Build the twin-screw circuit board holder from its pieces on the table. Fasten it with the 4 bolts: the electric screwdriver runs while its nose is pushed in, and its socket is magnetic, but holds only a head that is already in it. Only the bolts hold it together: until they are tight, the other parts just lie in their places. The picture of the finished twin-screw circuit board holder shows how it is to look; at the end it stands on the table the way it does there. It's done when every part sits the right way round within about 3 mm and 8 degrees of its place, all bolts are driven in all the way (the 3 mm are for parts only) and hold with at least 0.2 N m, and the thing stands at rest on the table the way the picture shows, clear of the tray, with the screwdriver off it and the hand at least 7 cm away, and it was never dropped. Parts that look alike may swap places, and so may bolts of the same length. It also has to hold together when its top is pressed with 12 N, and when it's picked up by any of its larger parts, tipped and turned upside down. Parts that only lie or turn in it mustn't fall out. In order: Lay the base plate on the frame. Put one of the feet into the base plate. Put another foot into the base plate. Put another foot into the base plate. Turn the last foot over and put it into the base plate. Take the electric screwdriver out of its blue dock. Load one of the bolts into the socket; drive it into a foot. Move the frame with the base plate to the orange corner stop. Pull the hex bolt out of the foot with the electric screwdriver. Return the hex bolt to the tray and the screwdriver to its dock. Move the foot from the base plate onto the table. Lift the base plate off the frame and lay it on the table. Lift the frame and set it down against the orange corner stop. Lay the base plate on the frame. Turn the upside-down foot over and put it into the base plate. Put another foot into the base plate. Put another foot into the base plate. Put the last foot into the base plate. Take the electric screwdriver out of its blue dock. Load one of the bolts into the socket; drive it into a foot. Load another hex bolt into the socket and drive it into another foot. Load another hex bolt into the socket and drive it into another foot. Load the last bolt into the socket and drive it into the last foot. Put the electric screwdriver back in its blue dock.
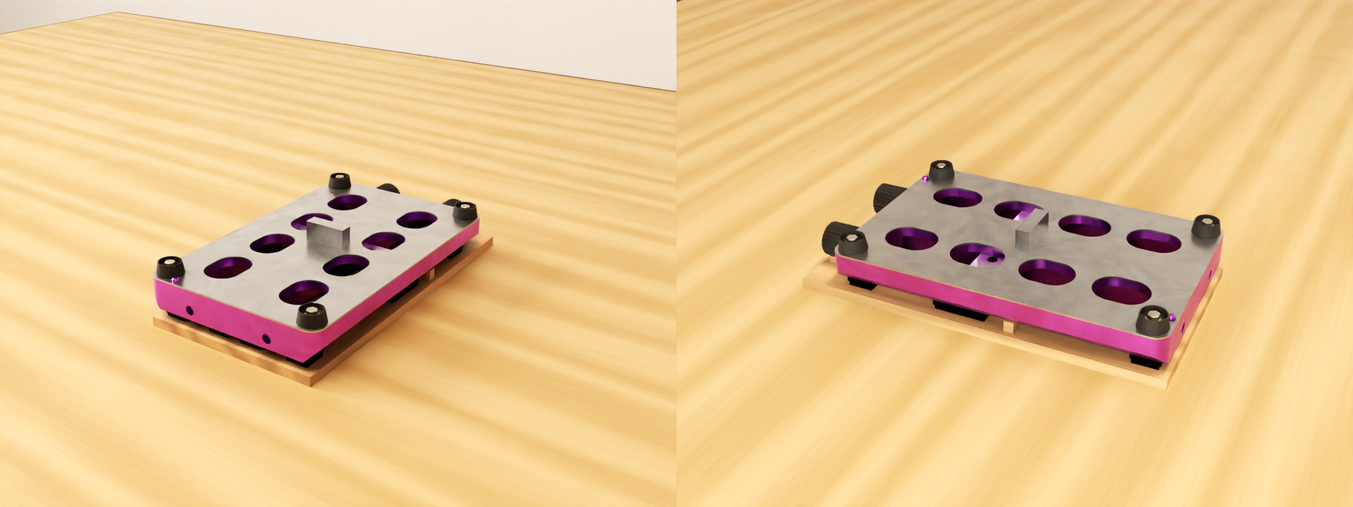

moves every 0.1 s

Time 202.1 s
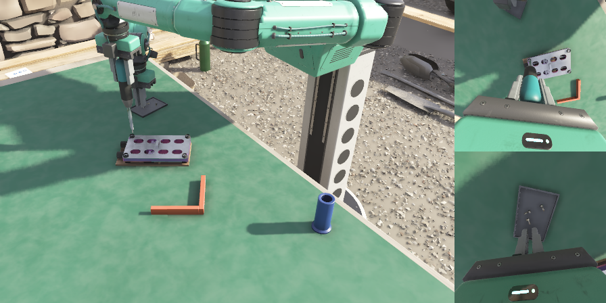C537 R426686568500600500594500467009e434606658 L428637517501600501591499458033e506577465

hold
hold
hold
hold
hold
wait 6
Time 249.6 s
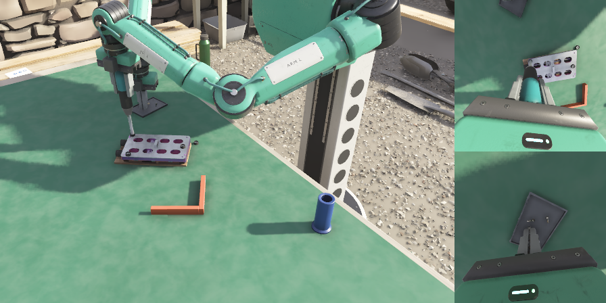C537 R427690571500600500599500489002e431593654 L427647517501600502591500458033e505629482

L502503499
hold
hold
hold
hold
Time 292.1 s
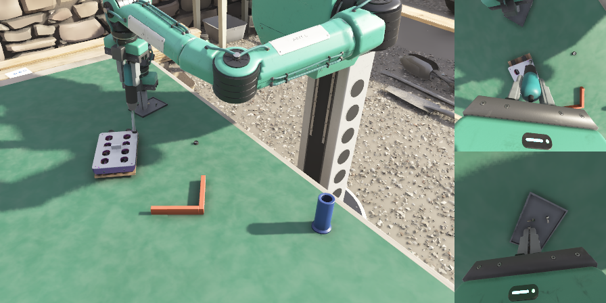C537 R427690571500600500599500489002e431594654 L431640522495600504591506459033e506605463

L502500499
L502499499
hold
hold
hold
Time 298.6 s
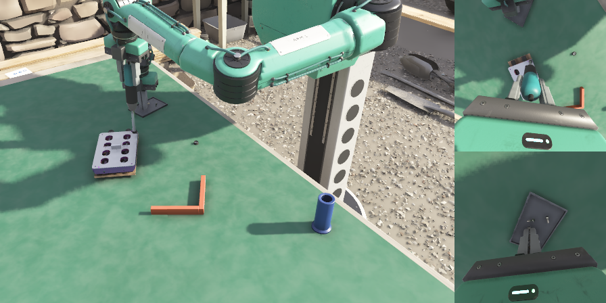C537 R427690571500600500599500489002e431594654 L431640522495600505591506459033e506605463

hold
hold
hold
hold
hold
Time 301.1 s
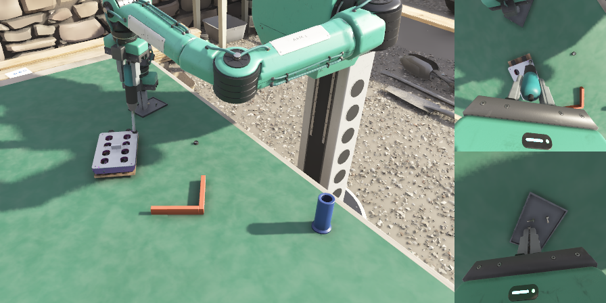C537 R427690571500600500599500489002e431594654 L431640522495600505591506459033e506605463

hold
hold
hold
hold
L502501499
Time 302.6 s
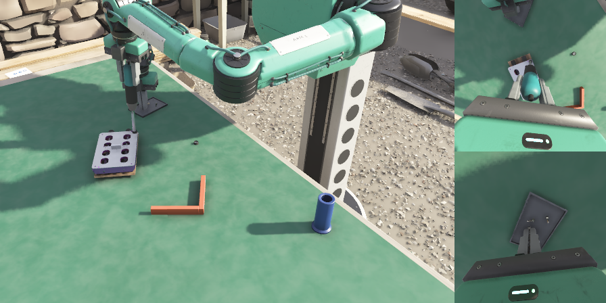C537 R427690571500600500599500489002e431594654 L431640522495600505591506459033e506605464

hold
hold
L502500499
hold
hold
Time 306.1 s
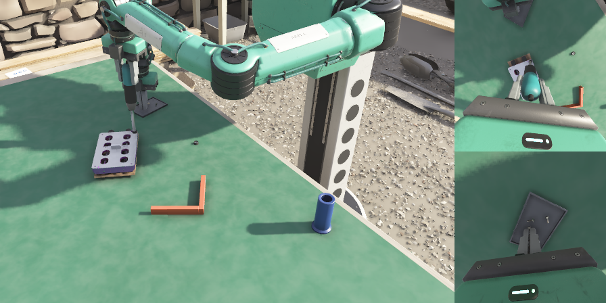C537 R427690571500600500599500489002e431594654 L430640523498600504591503459033e504604466

L500499500498500498500
L500499500
L500499500498500498500
L500500501
L500500502498500498500
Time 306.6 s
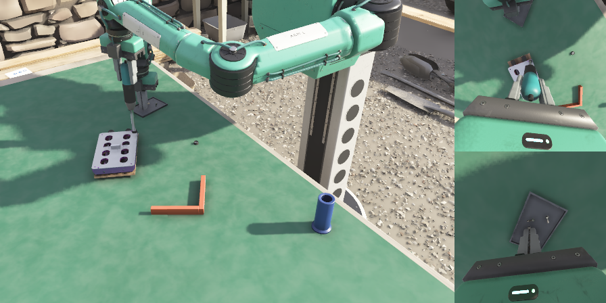C537 R427690571500600500599500489002e431594654 L429639523499600503591502459033e504603467

L500499502498500497500
L500499501
hold
L501500500
L501500500497500498500
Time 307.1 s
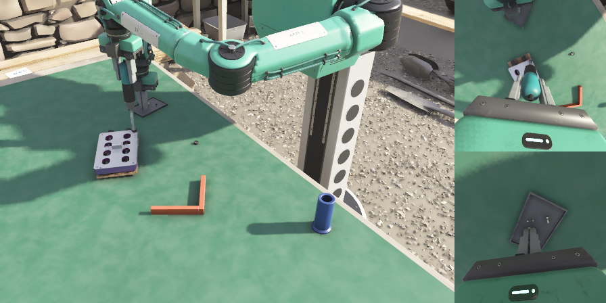C537 R427690571500600500599500489002e431594654 L429639523500600503591501459033e503603469

hold
hold
hold
hold
hold
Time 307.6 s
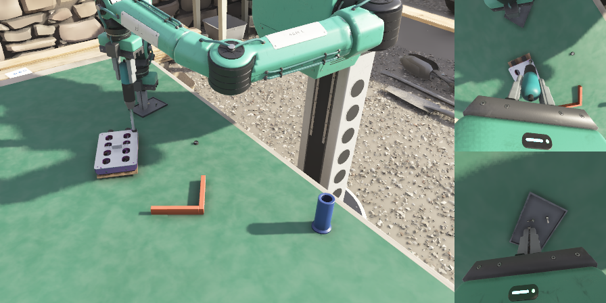C537 R427690571500600500599500489002e431594654 L428639524500600503591501459033e503603469

hold
hold
hold
hold
hold
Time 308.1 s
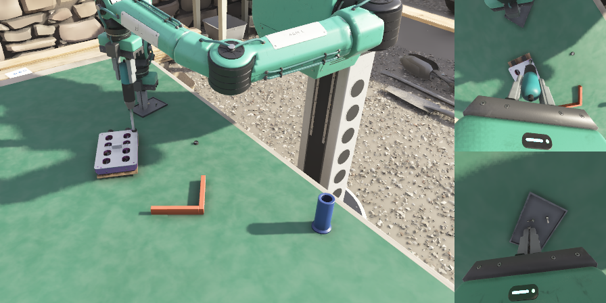C537 R427690571500600500599500489002e431594654 L428639524500600503591501459033e503602469

hold
hold
hold
hold
hold
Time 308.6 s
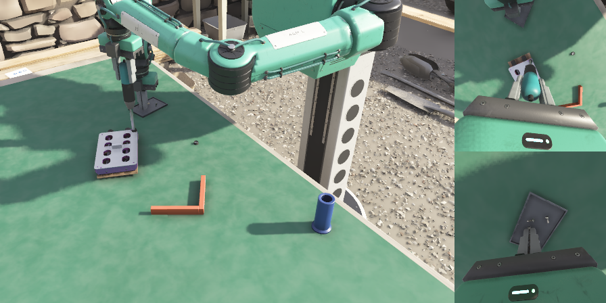C537 R427690571500600500599500489002e431594654 L428639524500600503591501459033e503602469

hold
hold
L502501499
L502500499
hold
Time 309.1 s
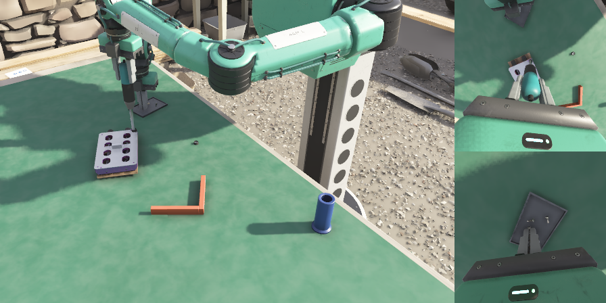C537 R427690571500600500599500489002e431594654 L428639524500600503591501459033e503603469

hold
hold
hold
L503502499
L503500499
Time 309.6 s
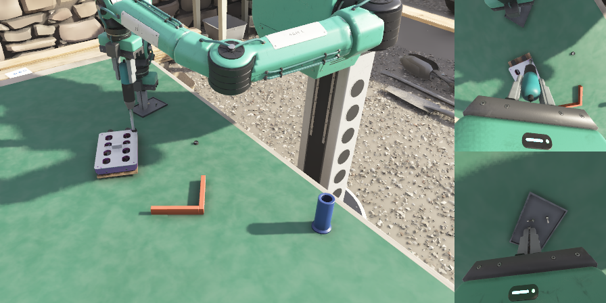C537 R427690571500600500599500489002e431594654 L428639524500600503591501459033e503603469

hold
L502500499
hold
hold
hold
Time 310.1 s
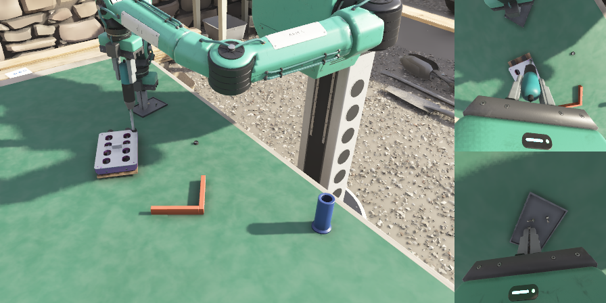C537 R427690571500600500599500489002e431594654 L428639524500600502591501459033e503603469

hold
hold
hold
hold
hold
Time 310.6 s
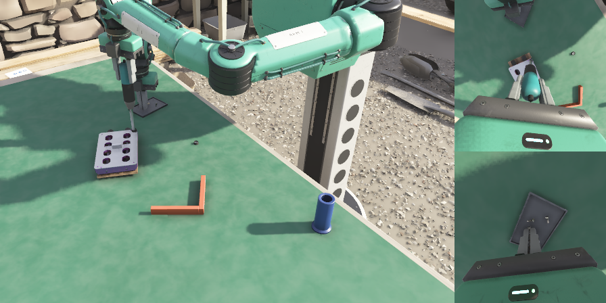C537 R427690571500600500599500489002e431594654 L428639524499600502591502459033e503603469

hold
hold
hold
hold
L502501499
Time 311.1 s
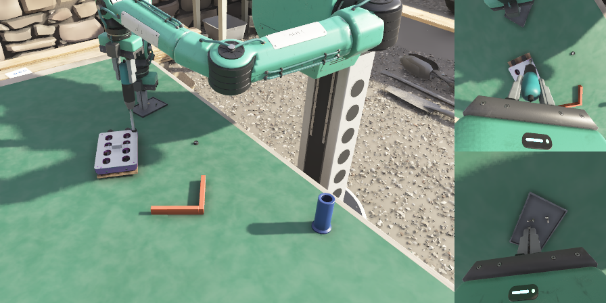C537 R427690571500600500599500489002e431594654 L428639524500600502591501459033e503603469

L502500499
L502501499
L502500499
hold
hold
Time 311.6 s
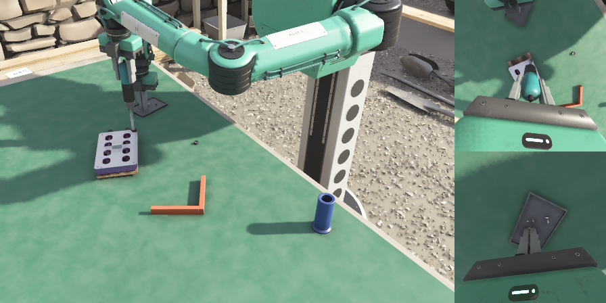C537 R427690571500600500599500489002e431594654 L428639523500600502591501459033e503603469

hold
hold
hold
hold
hold
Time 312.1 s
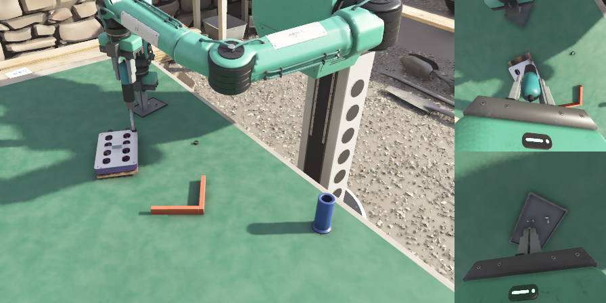C537 R427690571500600500599500489002e431594654 L428639524500600502591501459033e503603469

L503501499
L503500499
hold
L502500499
hold
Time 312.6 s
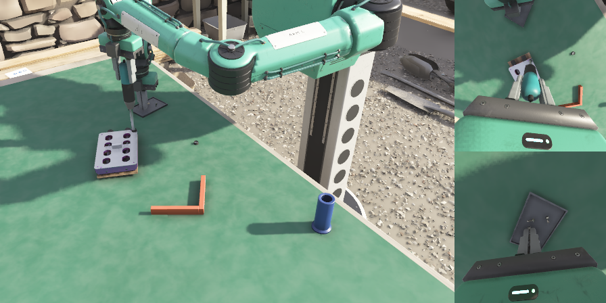C537 R427690571500600500599500489002e431594654 L428639524500600502591501459033e503603469

L502501499
L503500499
hold
hold
L502501499
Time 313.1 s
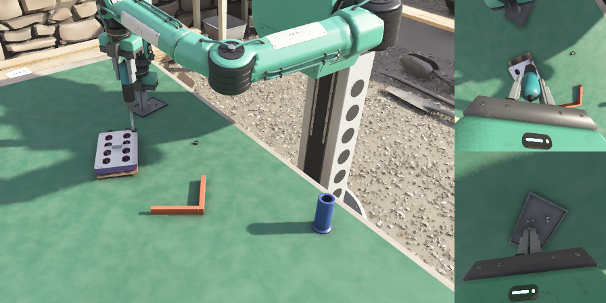C537 R427690571500600500599500489002e431594654 L428639524499600502591502459033e503603469

L502500499
hold
hold
hold
hold
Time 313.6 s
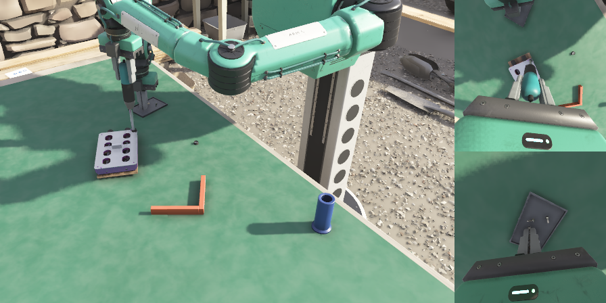C537 R427690571500600500599500489002e431594654 L428639524500600502591501459032e503603469

hold
hold
hold
hold
hold
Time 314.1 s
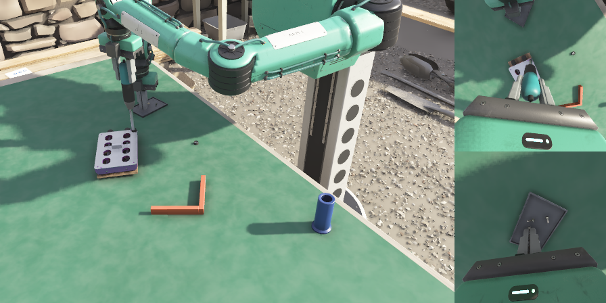C537 R427690571500600500599500489002e431594654 L428639523499600502591502459032e503603469

hold
hold
hold
hold
hold
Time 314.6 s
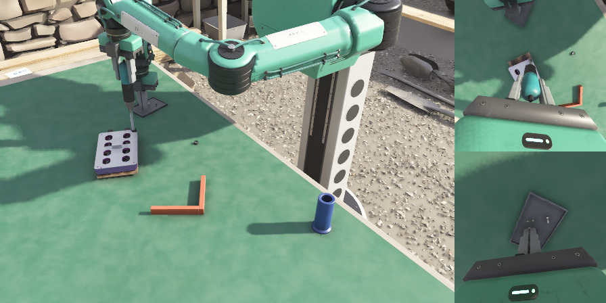C537 R427690571500600500599500489002e431594654 L428639524500600502591501459033e503603469

hold
hold
hold
L503500499
L504501499498500498500
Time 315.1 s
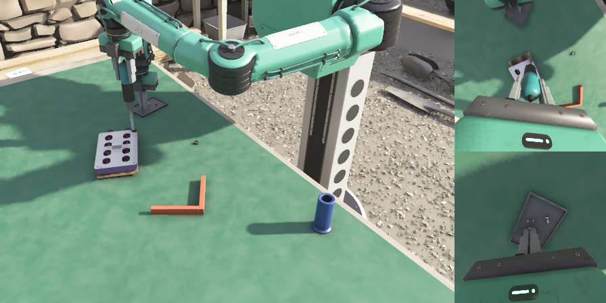C537 R427690571500600500599500489002e431594654 L428639523499600502591502459033e503603469

L505501499499500498500
L505500498499500498500
L505500498499500498500
L505500498499500498500
L505499498499500498500
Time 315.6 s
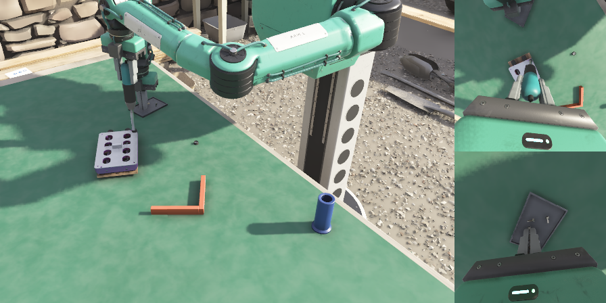C537 R427690571500600500599500489002e431594654 L429639523497600503591504459033e504604467

L505499499499500498500
L505499499499501498500
L504499498499501499500
L505499497
L504499497499500499500
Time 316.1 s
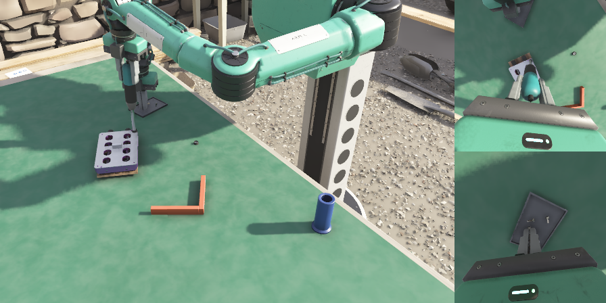C537 R427690571500600500599500489002e431594654 L430639523496600504591506458033e505605465

L504499498499500499500
L504500498499500499500
L504501498
L504501498499500499500
L504501498499500500500
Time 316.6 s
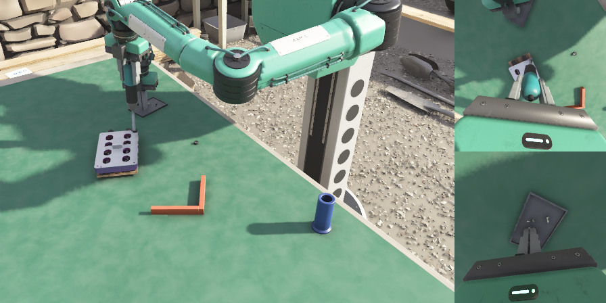C537 R427690571500600500599500489002e431594654 L431639523494600505591507458033e506605463

L504501497
L503500497
hold
L502501498499499499500
L502500498
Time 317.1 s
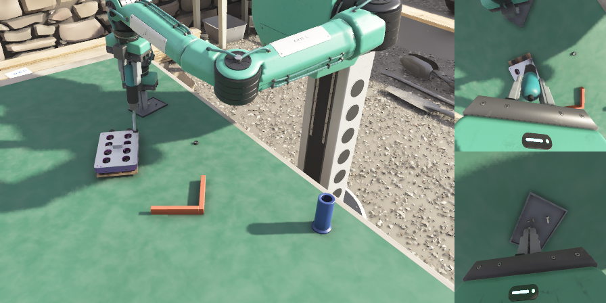C537 R427690571500600500599500489002e431594654 L432640522494600505591508459033e507606462

L502501498499500500500
L502500499
L501500499
L501501499
L501500499
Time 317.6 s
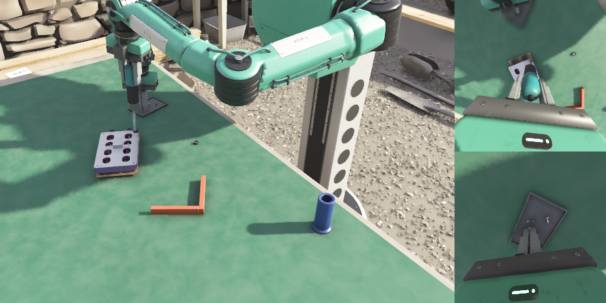C537 R427690571500600500599500489002e431594654 L432640522494600505591508459032e507606462

hold
hold
hold
hold
hold
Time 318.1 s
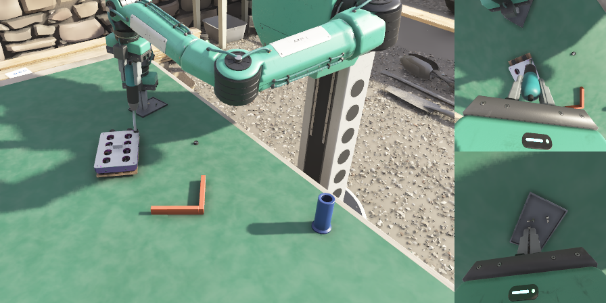C537 R427690571500600500599500489002e431594654 L432639522494600505591508459032e507606463

hold
hold
hold
hold
hold
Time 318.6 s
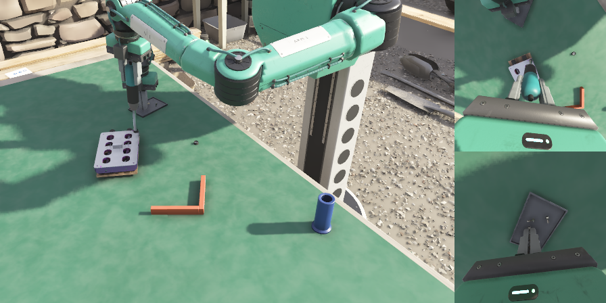C537 R427690571500600500599500489002e431594654 L432639522494600505591508459032e507606462

hold
hold
L501501499
L501500499
hold
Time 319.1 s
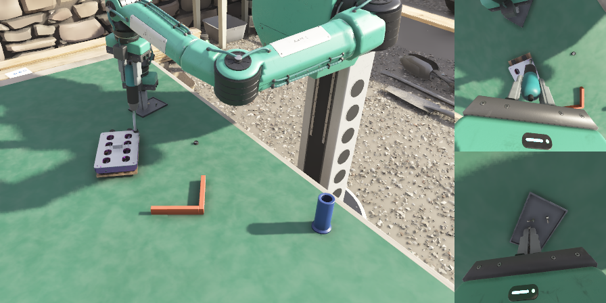C537 R427690571500600500599500489002e431594654 L432639522494600505591507459033e506606463

hold
L501501499
L501500499
hold
hold
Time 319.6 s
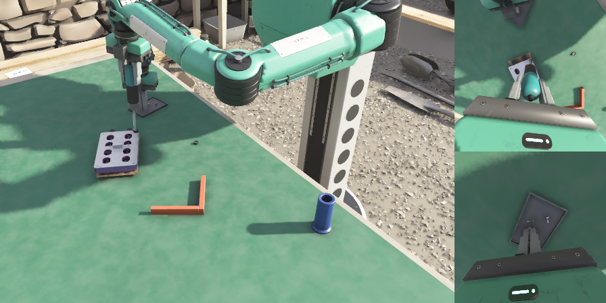C537 R427690571500600500599500489002e431594654 L432639522494600505591508459033e507606462

hold
hold
hold
hold
hold
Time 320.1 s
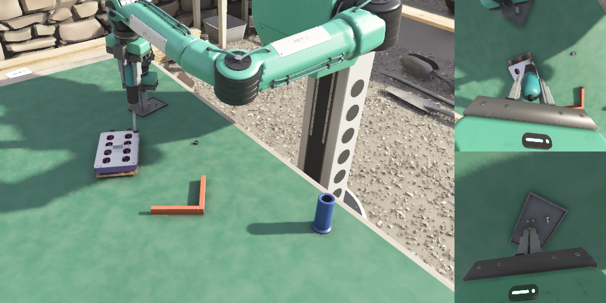C537 R427690571500600500599500489002e431594654 L432639522494600505591507459033e507606463

L502499499
L502498499
L502497499
L502496499
L502495499
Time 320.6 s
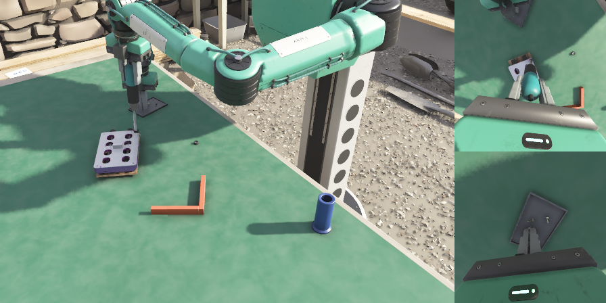C537 R427690571500600500599500489002e431594654 L432639522494600505591507459032e507606462

L502494499
L501494500
hold
hold
hold
